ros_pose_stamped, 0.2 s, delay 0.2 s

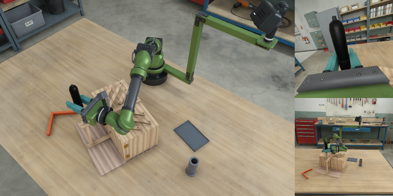R 546 52 1071, 19 -98 1, -98 -19 -1, 34. Camera 813 622 1745, -50 -41 -76, -63 77 0
pose: {position: {x: 0.5463, y: 0.0520, z: 1.0712}, orientation: {x: 0.541, y: -0.452, z: 0.550, w: 0.448}}
gripper: {position: 0.0340}

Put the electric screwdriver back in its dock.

pose: {position: {x: 0.5466, y: 0.0523, z: 1.0799}, orientation: {x: 0.542, y: -0.449, z: 0.548, w: 0.452}}
gripper: {position: 0.0002}
